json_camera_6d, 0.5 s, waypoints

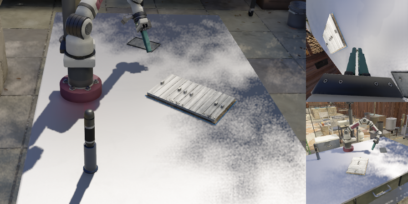R -20 -244 1887, 27 96 -7, -29 15 95, 6. Camera 925, 7 -83 -56
{"arm": {"position": [-0.020, -0.244, 1.887], "rotation": [-0.919, 0.233, -0.318, -0.290, 0.147, 0.946], "gripper": 0.006}}

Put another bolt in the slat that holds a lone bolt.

{"arm": {"position": [0.010, -0.181, 1.787], "rotation": [-0.638, -0.061, -0.768, -0.727, 0.377, 0.574], "gripper": 0.000}}
